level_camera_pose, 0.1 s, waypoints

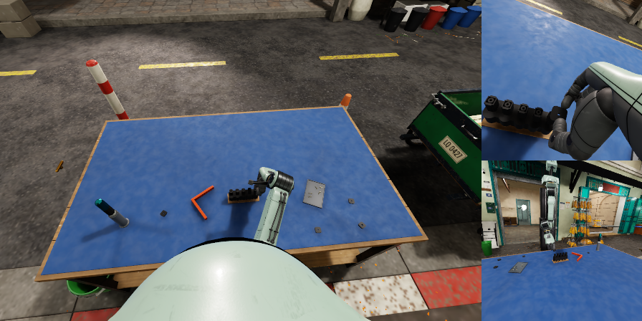R 82 853 495, -25 97 -5, 12 8 99, 11, tips 22 35 129, 24 76 130, 8 54 77, -14 51 69. Base. Camera 968, 0 79 61, 100 0 0
R521713374475597495512508599011t500500500i500500500m500500500r500500500 B500500500

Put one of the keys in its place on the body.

R519715375476597492502509600006t500502499i501496499
